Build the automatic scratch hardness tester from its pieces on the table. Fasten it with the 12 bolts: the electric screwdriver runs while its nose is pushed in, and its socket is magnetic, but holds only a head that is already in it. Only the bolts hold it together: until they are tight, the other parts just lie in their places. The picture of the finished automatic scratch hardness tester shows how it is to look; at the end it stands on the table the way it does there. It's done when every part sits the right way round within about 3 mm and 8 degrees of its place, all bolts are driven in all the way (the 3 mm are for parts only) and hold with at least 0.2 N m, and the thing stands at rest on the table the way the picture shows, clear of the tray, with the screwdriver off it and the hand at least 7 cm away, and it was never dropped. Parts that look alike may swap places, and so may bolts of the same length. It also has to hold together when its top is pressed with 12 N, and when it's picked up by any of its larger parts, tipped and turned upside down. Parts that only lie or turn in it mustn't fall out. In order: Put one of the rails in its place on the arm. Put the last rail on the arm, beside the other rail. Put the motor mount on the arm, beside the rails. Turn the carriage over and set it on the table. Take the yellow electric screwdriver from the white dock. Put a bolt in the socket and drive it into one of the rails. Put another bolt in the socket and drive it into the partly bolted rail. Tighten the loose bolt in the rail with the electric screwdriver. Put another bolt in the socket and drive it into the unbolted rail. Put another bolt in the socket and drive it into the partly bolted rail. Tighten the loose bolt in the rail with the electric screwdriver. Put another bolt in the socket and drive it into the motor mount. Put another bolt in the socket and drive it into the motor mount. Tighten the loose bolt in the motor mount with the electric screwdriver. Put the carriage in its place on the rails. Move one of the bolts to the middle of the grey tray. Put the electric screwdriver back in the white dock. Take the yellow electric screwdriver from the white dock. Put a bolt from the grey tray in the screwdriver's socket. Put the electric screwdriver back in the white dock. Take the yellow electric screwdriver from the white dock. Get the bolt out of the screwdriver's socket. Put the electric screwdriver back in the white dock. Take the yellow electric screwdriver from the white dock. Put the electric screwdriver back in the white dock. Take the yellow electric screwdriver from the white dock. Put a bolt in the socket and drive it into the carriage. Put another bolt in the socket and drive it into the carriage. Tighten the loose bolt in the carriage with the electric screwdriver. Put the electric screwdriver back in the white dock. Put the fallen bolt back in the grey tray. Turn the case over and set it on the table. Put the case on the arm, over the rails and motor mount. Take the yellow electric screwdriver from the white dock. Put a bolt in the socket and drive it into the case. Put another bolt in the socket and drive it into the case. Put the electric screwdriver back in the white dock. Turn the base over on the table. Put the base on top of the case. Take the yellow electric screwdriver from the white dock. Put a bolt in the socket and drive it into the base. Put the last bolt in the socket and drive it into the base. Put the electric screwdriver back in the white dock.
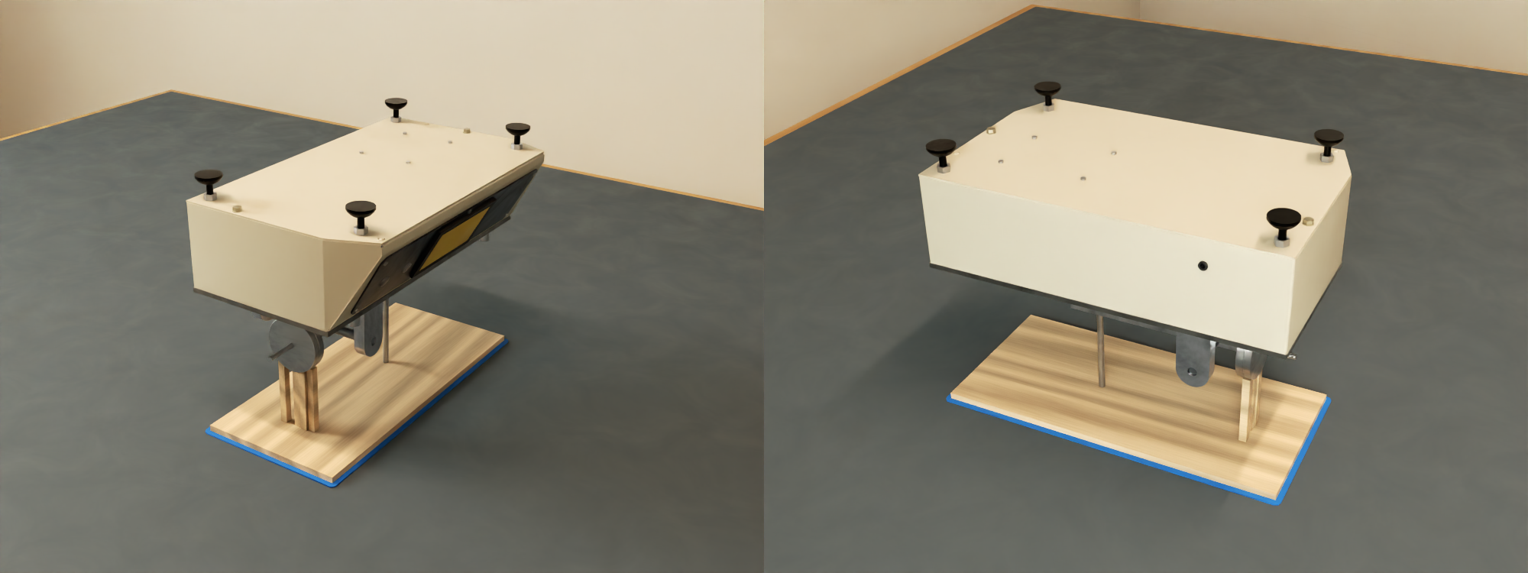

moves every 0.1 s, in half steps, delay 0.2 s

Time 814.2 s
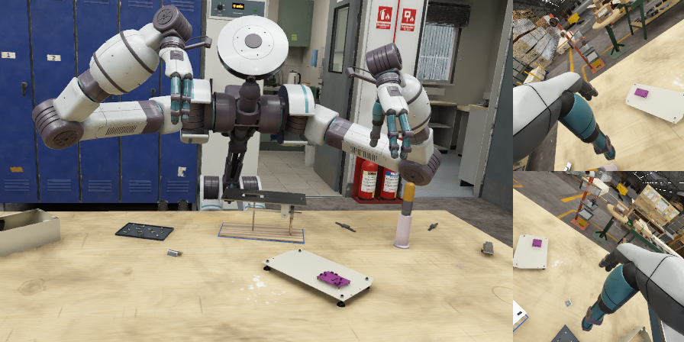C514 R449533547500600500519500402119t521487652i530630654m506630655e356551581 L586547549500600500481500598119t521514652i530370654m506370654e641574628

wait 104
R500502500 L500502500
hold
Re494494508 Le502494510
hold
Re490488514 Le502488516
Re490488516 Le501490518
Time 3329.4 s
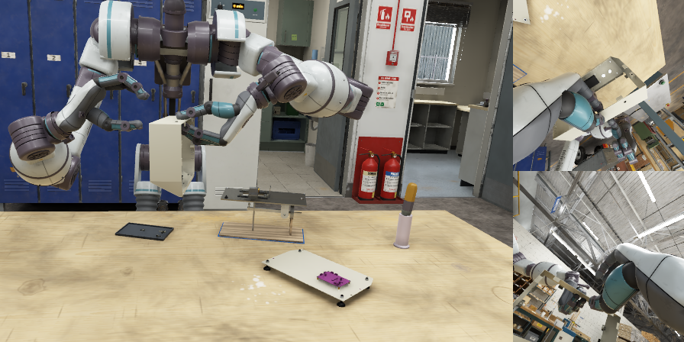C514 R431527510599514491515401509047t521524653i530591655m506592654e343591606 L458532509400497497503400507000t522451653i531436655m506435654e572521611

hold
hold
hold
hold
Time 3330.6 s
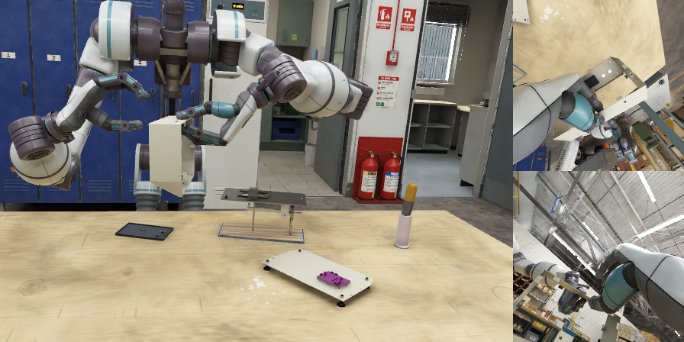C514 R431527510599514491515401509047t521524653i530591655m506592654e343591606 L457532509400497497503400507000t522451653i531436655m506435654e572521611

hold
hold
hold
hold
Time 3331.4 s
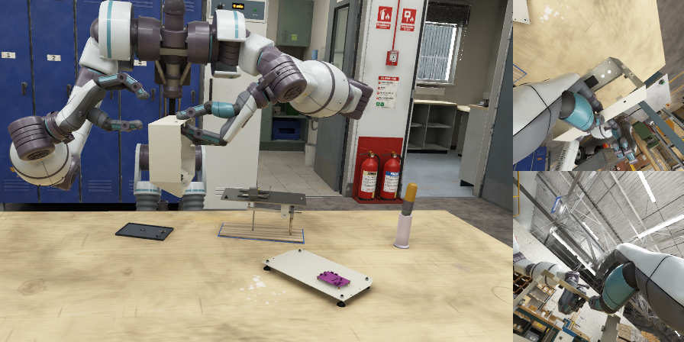C514 R431527510599514491515401509047t521524653i530591655m506592654e343591606 L457532509400497497503400507000t522451653i530436655m506435654e572521611

hold
hold
hold
hold
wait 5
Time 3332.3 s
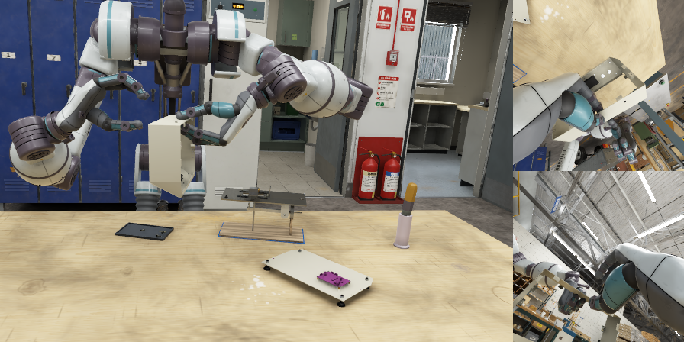C514 R431527510599514491515401509047t521524653i530591655m506592654e343591606 L457532509400497497503400507000t522451653i530436655m506435654e572521611

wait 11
R496502501500502502500
R487506504500506508500
R473512505504514521500
R454520508506520534500
R441524509509526540500
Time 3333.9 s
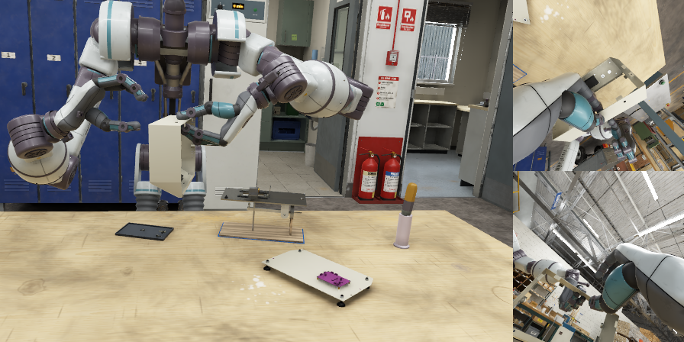C514 R429529510598518488519402508047t521524653i530591655m506592654e341591607 L458532509400496497503400507000t522451653i530436655m506435654e572521611

R435528510512528545500
R435528512515530548500e349424533
R433532510517532550500e368422530
R433534508521532549500
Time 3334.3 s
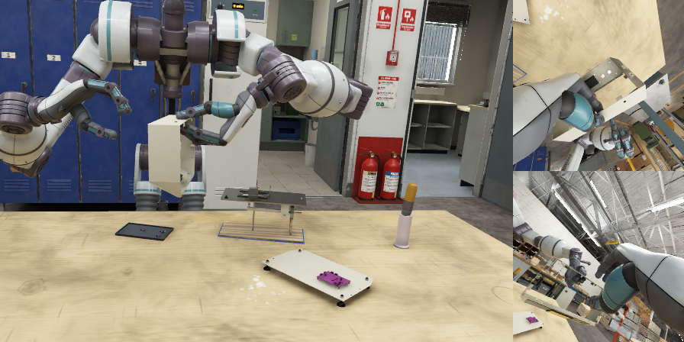C514 R416536511584548473548413494047t521524653i530591655m506592654e316583613 L457532509400497497503400507000t522451653i530436655m506435654e572521611

R434534506524532547500e384398509
R436532506526532546500
R436534504528532544500 Lt502481493
R435532500533532543500e453426479
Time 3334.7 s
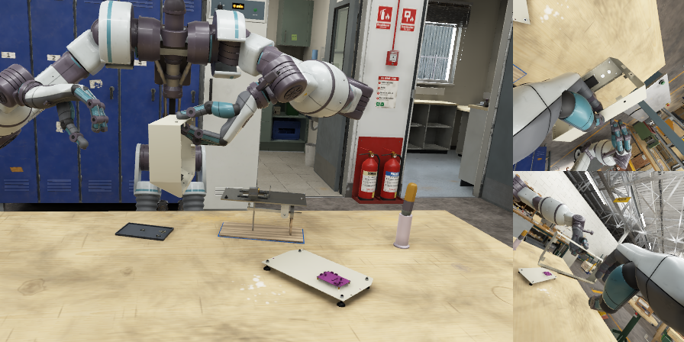C514 R401544513554578468571437468047t521524653i530591655m506592654e289564617 L458532509400497497503400507000t522451653i530436655m506435654e572521611

R435534498535532541500
R437536498535532539500
R439536499536530535500
R449530501531524528500
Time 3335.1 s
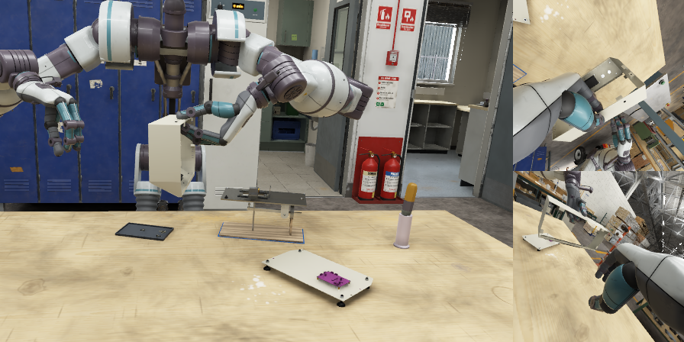C514 R386553513521596480574471439047t521524653i530591655m506592654e278548613 L457532509400497497503400507000t522451653i530436655m506435654e572521611

R464522499523518521500
R480512500514510513500 L500498502i499515494
R492504500507504505500
hold
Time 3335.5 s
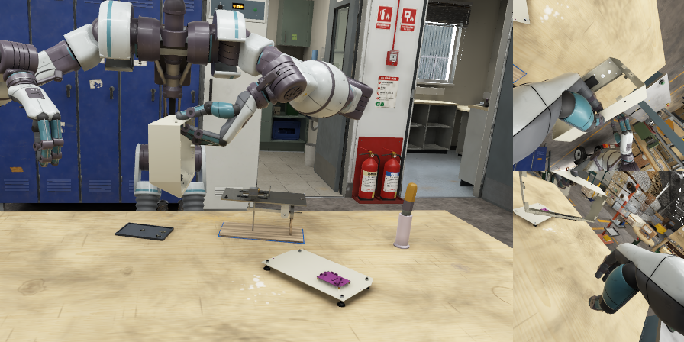C514 R375559513502600498565497424047t521524653i530591655m506592654e277541607 L457532509400497497503400507000t522451653i530436655m506435654e572521611

R502500502
hold
hold
hold
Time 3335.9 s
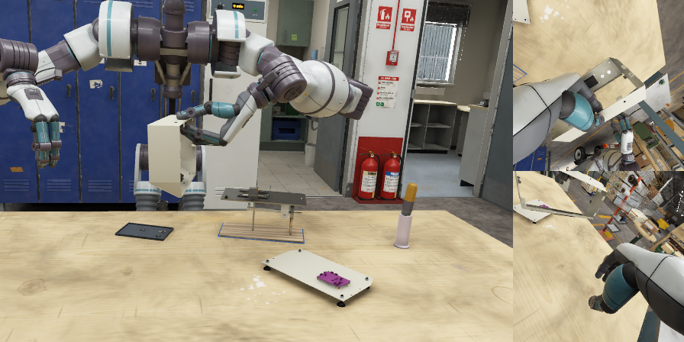C514 R375559514500600500565500424047t521524653i530591655m506592654e277541606 L457532509400497497503400507000t521451653i529436655m506435654e572521611

Lt502481493
hold
hold
hold
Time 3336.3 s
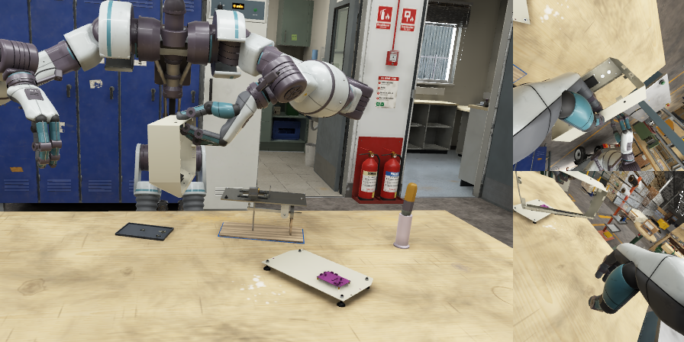C514 R375559514500600500565500424047t521524653i530591655m506592654e277541606 L457532509400497497503400507000t521451653i529436655m506435654e572521611

L498500500500502498500
L496502499501506496500
L494506497500514492500
L491512492499522486500
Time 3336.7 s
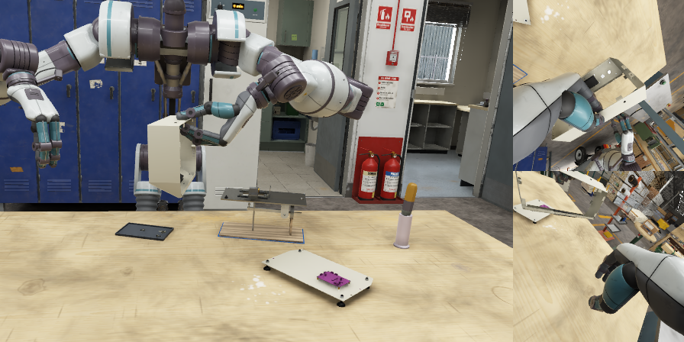C514 R375559514500600500565500424047t521524653i530591655m506592654e277541606 L457533509400498498502400507000t521451653i529436655m506435654e572521611

L488516490498528479500
L484516489496532477500
L483520491494534477500e459472439
L485520491492534476500
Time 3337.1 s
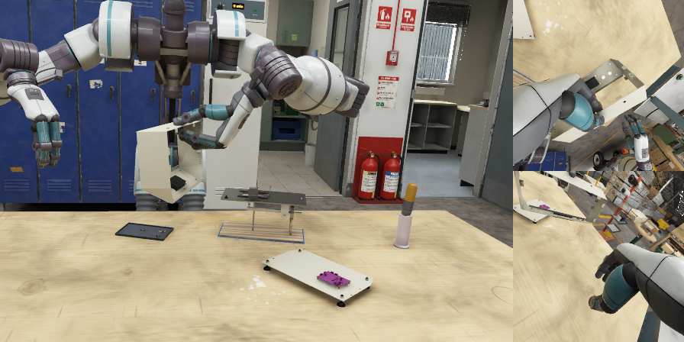C514 R375559514500600500565500424047t521524653i530591655m506592654e277541606 L456536509402509515492401509000t521451653i529436655m506435654e567518603

L485520491490534478500
L483518493490534478500
L481520492490534478500
L481518492488534477500
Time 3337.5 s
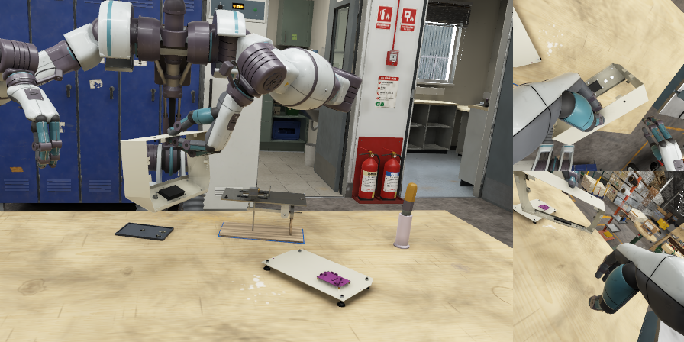C514 R375559514500600500565500424047t521524653i530591655m506592654e277541606 L453542508411526538480404518000t521451653i529435655m506435654e558514591

L481520492486534479500
L481520494483534481500
L481522494483534483500
L483520495483532483500e467476471
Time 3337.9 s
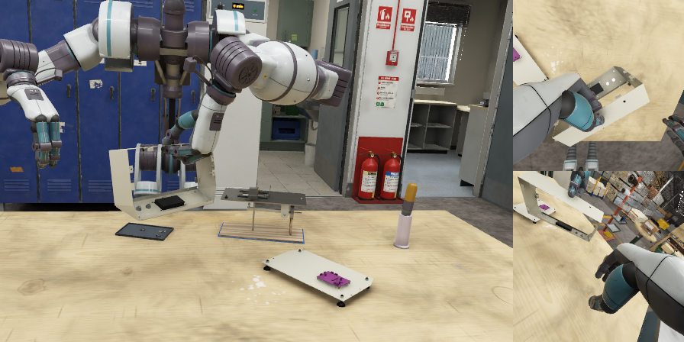C514 R375559514500600500565500424047t521524653i530591655m506592654e277541606 L450547507428542555472410533000t521451653i529435655m506435655e548509582

L480520496481532482500
L480518496481534484500
L480522498480534486500
L482520497478534488500
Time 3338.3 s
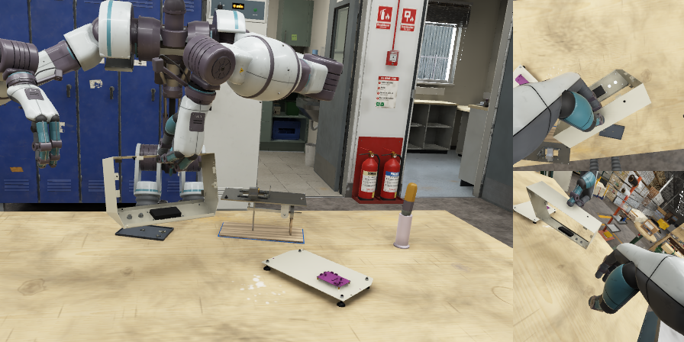C514 R375559514500600500565500424047t521524653i530591655m506592654e277541606 L447553506449558564471419551000t521451653i529435655m506435655e541505575

L482520499478534490500t501482494
L482520499477532492500
L482522499477532492500
L482520499475534493500e496492497
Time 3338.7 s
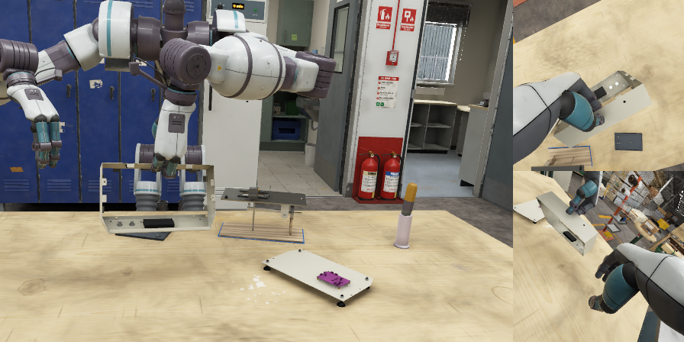C514 R375559514500600500565500424047t521524653i530591655m506592654e277541606 L444558506471571565480430568000t521450653i529435655m506434655e536504572

L484520499474534495500
L484520501474532497500
L484522501476532499500t502483493
L486522501476534499500
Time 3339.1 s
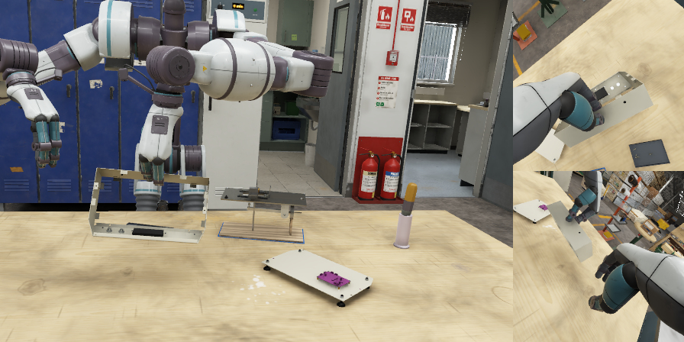C514 R375559514500600500565500424047t521524653i530591655m506592654e277541606 L441564505490582556496443582000t521450653i529435655m506434655e534503571

L486524501475534501500
L486524501475532503500e520510512
L486522501475532505500
L486520501474534507500
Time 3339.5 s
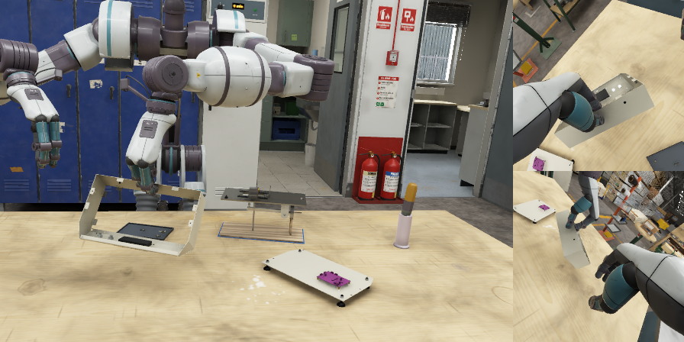C514 R375559514500600500565500424047t521524653i530591655m506592654e277541606 L438570504502590542518458589000t521451653i529435655m506434655e535506572

L487520502474534509500
L487522502476532510500
L487522502477532512500
L488520500477532514500
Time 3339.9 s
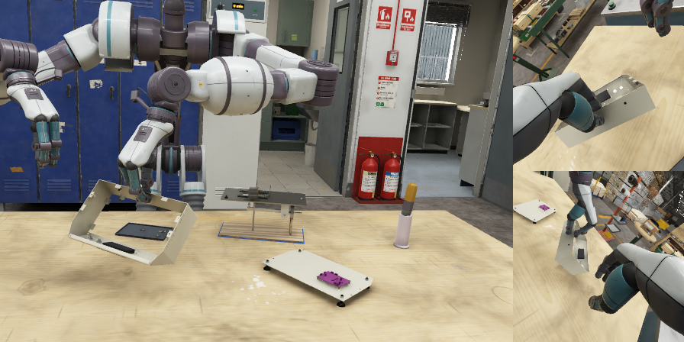C514 R375559514500600500565500424047t521524653i530591655m506592654e277541606 L435575504507597525541475587000t521451653i529435655m506434655e539509575

L490522500479534514500e525524527
L490524500479534516500m501508496
L492524500480534519500
L491526502482532519500
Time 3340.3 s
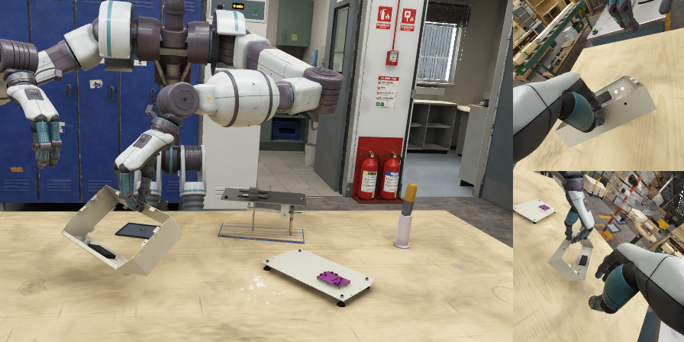C514 R375559514500600500565500424047t521524653i530591655m506592654e277541606 L433581503503600509563491577000t521452653i529435655m506434655e544515580

L492524499482532521500
L492526499484534521500
L494528499485534524500
L494526499485532524500
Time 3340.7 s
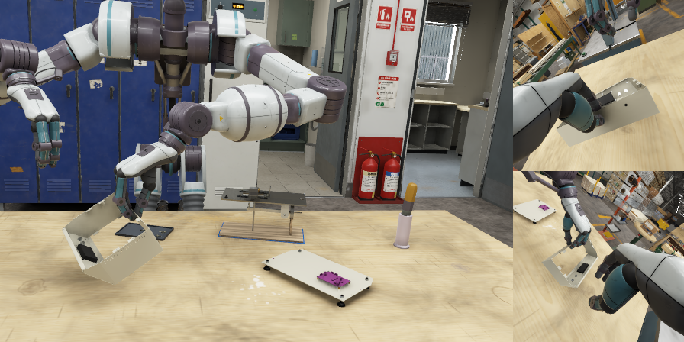C514 R375559514500600500565500424047t521524653i530591655m506592654e277541606 L430586503491600497580509559000t520452653i529435655m506434656e547521585

L494526497487532524500
L494524497489534526500
L493526497491534527500t504481494
L490526498491534525500
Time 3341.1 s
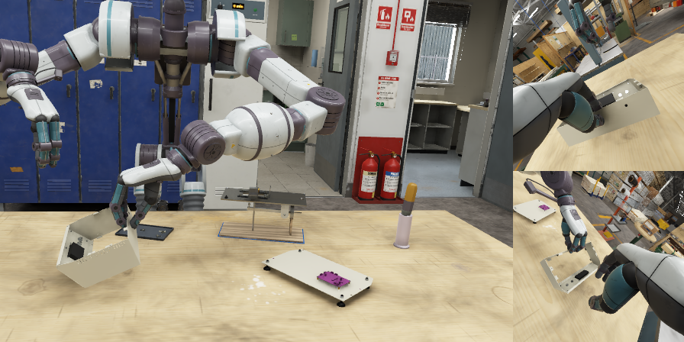C514 R375559514500600500565500424047t521524653i530591655m506592654e277541606 L428592502475597492590526536000t520453653i529435655m506433656e547530589

L491526496493534525500
L493524497495532526500t504480493e449558503
L492522499496526522500
L494512499497518516500
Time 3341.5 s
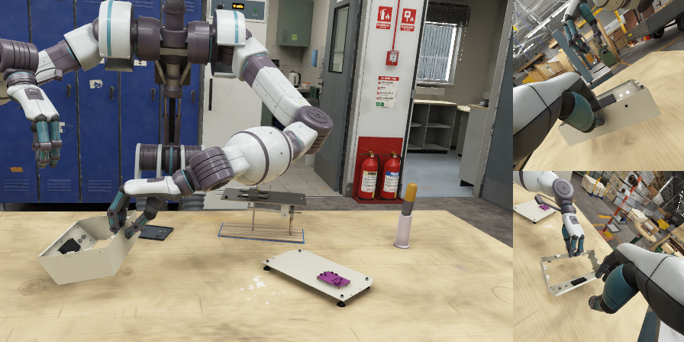C514 R375559514500600500565500424047t521524653i530591655m506592654e277541606 L426598501458590496590543512000t520453653i529435655m506433656e540545592

L496506499498512512500m500509495
hold
L500498502
Lt505480494m501510495
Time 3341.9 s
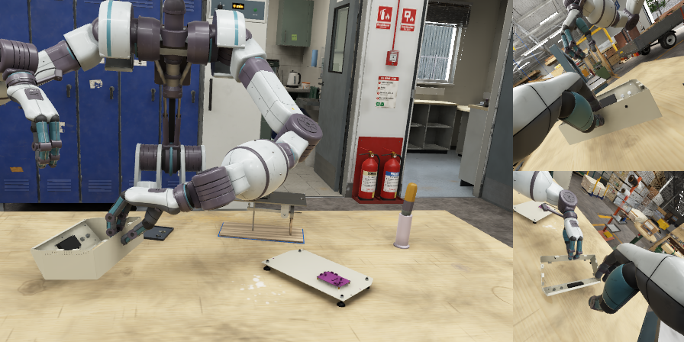C514 R375559514500600500565500424047t521524653i530591655m506592654e277541606 L424601501449586500586551500000t520453653i529435655m506433656e532552591

hold
hold
Lt506480493
hold
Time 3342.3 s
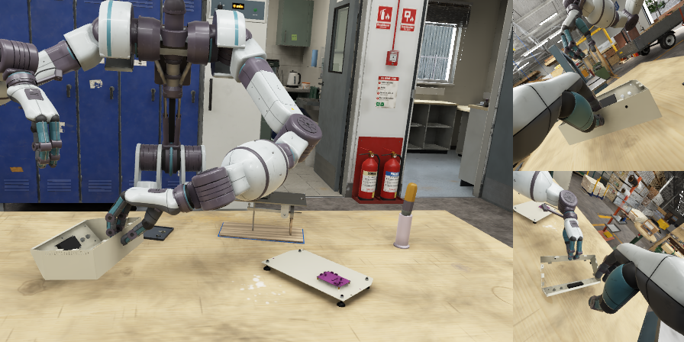C514 R375559514500600500565500424047t521524653i530591655m506592654e277541606 L424601501449586500586551500000t520453653i529435655m506433656e532552591

hold
hold
hold
Lm500511494
L500500500
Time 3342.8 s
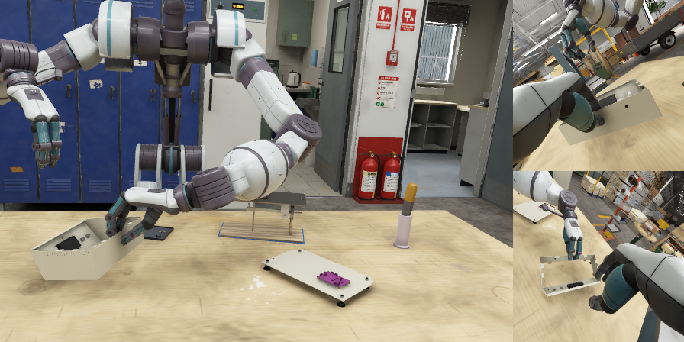C514 R375559514500600500565500424047t521524653i530591655m506592654e277541606 L424601501449586500586551500000t520453653i529434655m506433656e532552591

L502504500
L502512500t506480493
L500520500
L500526500
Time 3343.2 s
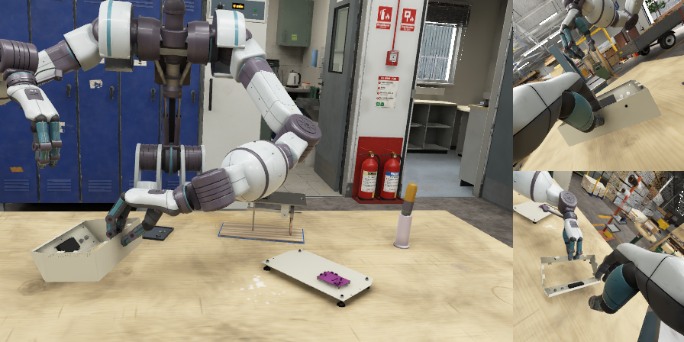C514 R375559514500600500565500424047t521524653i530591655m506592654e277541606 L424602501449586500586551500000t520453653i529434655m505433656e531552591

L502526500
L502524500t507480493
L500520500
L498516500
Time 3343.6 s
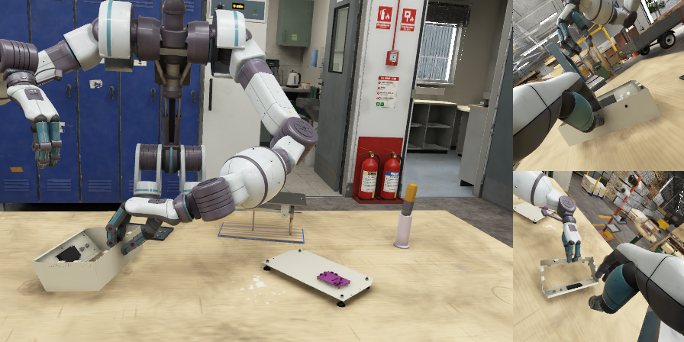C514 R375559514500600500565500424047t521524653i530591655m506592654e277541606 L424608501449586500586551500000t520453653i529434655m505433656e529555592

L498514502e496502499
L500514502i500515494
L502512500
L500512500
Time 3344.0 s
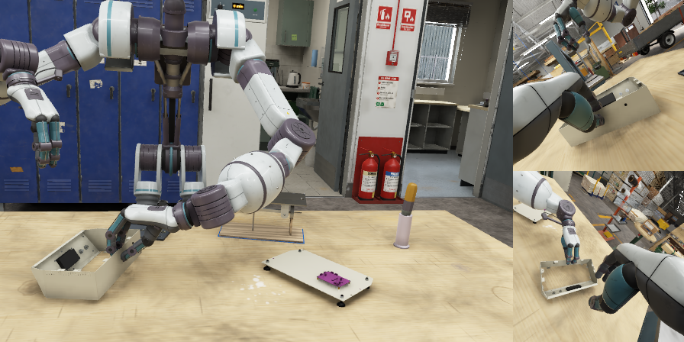C514 R375559514500600500565500424047t521524653i530591655m506592654e277541606 L424612501449586500586551500000t521453653i529435655m505433656e527556592

L500508500
L498504500m501511494
L500502500
Lt503488496i499508497m501506496
